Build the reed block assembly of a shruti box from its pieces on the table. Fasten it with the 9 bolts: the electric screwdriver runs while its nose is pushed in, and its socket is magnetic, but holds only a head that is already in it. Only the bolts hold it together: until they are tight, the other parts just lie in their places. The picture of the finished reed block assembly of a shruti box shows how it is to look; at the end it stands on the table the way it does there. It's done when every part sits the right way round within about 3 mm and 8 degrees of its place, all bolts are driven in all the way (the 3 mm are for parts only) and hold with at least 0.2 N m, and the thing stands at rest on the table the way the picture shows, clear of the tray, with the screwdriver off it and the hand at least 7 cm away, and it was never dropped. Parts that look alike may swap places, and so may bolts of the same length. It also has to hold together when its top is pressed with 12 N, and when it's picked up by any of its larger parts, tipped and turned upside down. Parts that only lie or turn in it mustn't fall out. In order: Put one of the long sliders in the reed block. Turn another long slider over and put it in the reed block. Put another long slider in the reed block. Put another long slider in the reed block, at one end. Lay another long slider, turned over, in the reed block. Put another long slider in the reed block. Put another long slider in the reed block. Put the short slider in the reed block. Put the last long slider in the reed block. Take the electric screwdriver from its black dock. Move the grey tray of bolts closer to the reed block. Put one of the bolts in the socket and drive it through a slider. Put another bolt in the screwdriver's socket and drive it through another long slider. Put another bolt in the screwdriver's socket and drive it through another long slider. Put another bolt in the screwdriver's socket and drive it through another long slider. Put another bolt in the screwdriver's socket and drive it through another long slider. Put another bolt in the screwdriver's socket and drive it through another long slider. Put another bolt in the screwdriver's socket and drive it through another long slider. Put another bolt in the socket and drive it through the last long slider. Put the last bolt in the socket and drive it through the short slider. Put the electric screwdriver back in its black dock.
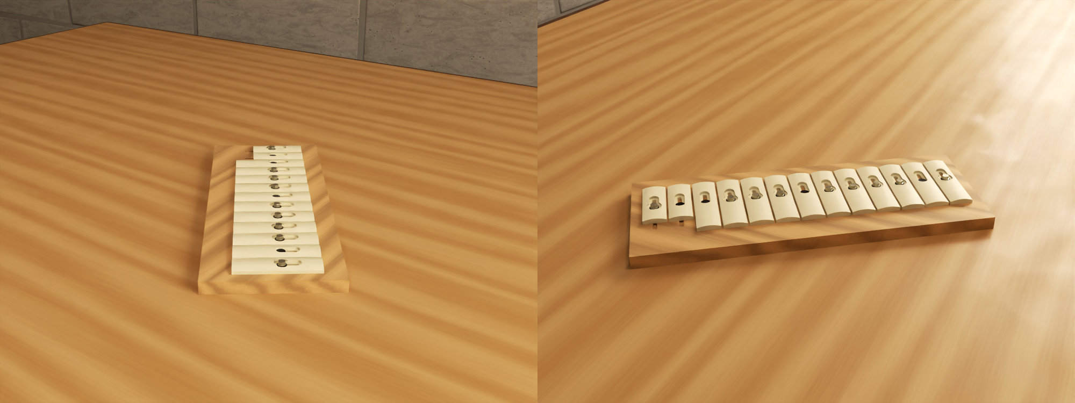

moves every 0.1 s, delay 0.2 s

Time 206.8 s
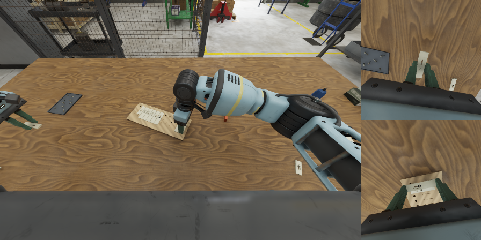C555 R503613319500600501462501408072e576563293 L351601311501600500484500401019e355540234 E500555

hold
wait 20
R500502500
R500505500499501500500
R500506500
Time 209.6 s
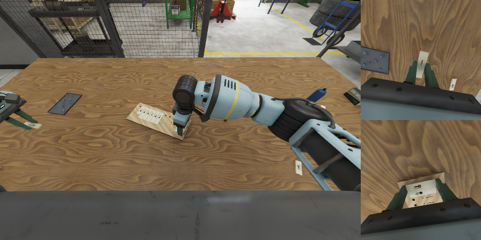C555 R503617320500600500461500408072e575565292 L351601311501600500484500401019e355540234 E500555

R498501501
R498501501
hold
hold
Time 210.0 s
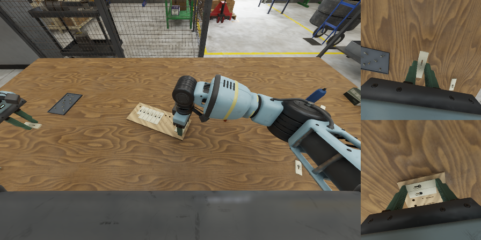C555 R502618320500600500461500408072e574565293 L350601311501600500484500401019e355540234 E500555

R499501500
R500501500
R501501499
R501501500
R501501502
hold
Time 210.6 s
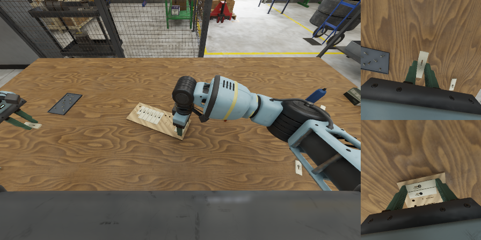C555 R502618320500600500461500408072e575565292 L351601311501600500484500401019e355540234 E500555

hold
hold
hold
hold
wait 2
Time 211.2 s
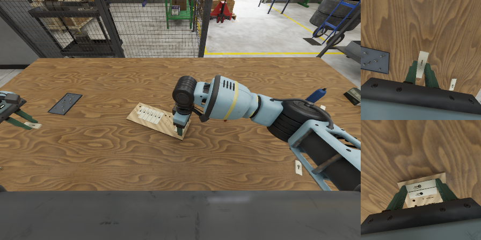C555 R503618320500600500461500408072e575565292 L351601311501600500484500401019e355540234 E500555

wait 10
R500501501500500500514
R500501501500500500510
hold
hold
hold
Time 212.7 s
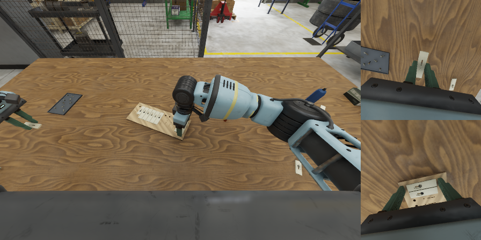C555 R503618321500600500461500408082e575565292 L350601311501600500484500401019e355540234 E500555

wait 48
R500499499 L503499500499499500500
R500489499 L517495499495494501500
R501477499501500502504 L533490497489489501500
R501473498504497511500 L542486496486485501500
R501474496508494521500e542500490 L548483495484482500500
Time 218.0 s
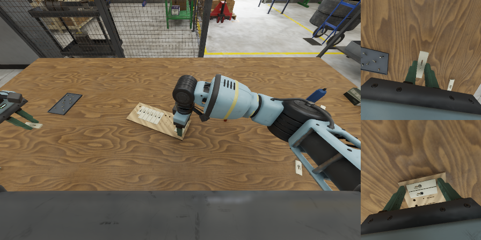C555 R503616320500600500461500408082e575564293 L354600311501600497488497401019e355540235 E500555

R503475495509493526500 L551481493483482499500e510495528
R505474494509492528500 L553481493483482497500
R505474492509492529500 L552481494484482496500
R504473491508492529500e545512466 L551481495484482495500
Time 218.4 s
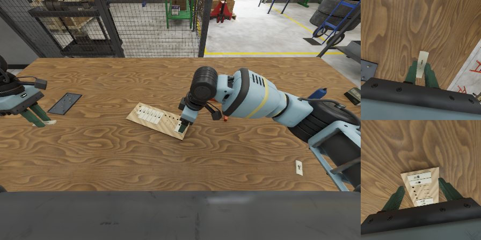C555 R503604319473596509468500405086e590563289 L374592308504597474512474404019e359538246 E500555

R505473490506492529500 L551483495484481494500
R506472491505492530504 L553486496485481492500
R507472490505492530500 L555488496485482491500
R507469491504492530500 L557486498486481490500
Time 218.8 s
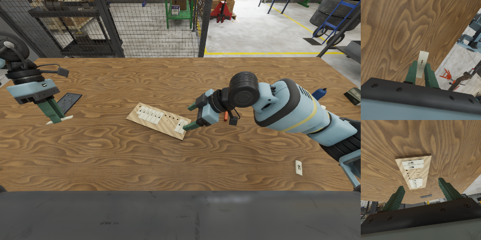C555 R506592315434574514480500402086e610570275 L397585306520587455535451420019e364538257 E500555

R507469491503492531500 L557485498486481489500
R506470491502493531500 L555485498487481488500
R504472490501493529500 L556489498488481488500e502505503
R500475491501493527503 L557491499489481487500
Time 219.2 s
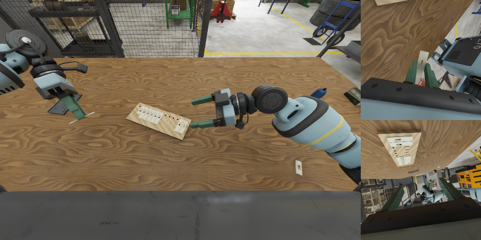C555 R509579311407536508492500400090e619577261 L422578305545571447545430445019e367540262 E500555

R492484493500496517500 L557493500491481486500
R485492496500499506497 L557494501492481485500
R488497498 L556495502492481485500
L556495503493480484500e501513499
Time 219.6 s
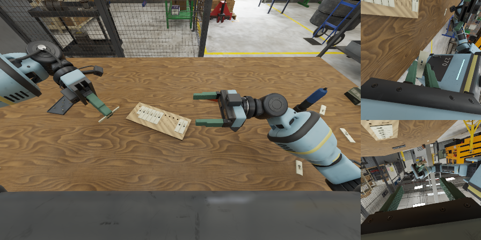C555 R509569307400501500500500400093e615589253 L447574304571551452543414471019e368543263 E500555

L556495503495480484500
L555495502496481484500
R499501500 L554496502497481483500
L550497503498481484500
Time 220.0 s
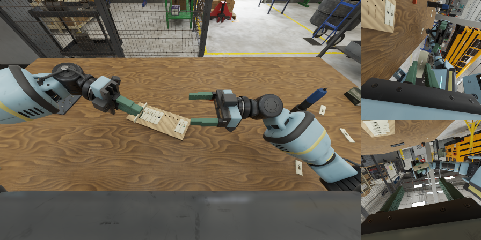C555 R506568306400500500500501400089e614590255 L472571304591528471527404491019e369549264 E500555

R500500500 L542496503499484487500
L532496503500487490500
L517498503501492494500
hold
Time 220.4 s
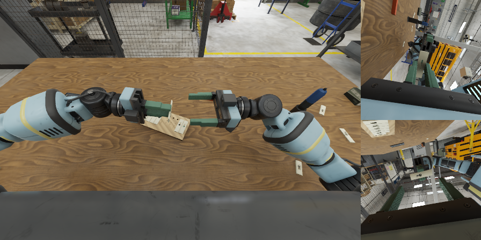C555 R506568306400500500500501400089e613590255 L494570305600506494506400500019e374561266 E500555

hold
L500500500
hold
hold
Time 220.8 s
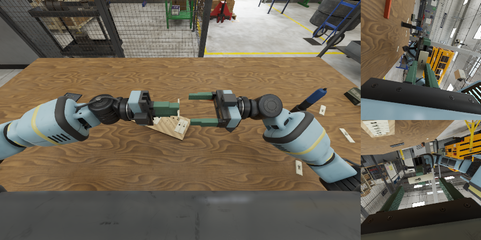C555 R506568306400500500500501400089e614590255 L498569306600500501500400500019e376565266 E500555

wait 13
R498500500500500501500
R491501500499500502500
R485503500499500503503
R484503500500500503500e489506504
R487502500500500502491
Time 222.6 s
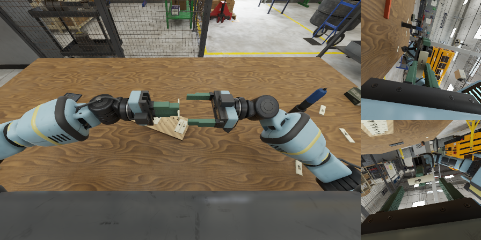C555 R503568306400498500500500400089e612591255 L498569306600500501500400500019e376565266 E500555

R490500500
R492500500
hold
R499500500
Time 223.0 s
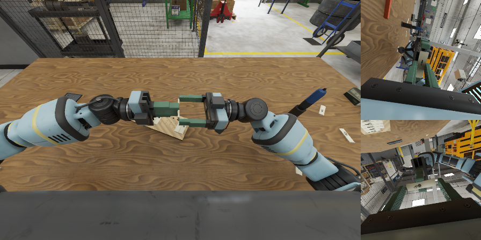C555 R497569306400496500501500400083e607594257 L498569306600500501500400500019e376565266 E500555

R500500500500500500486
hold
hold
hold
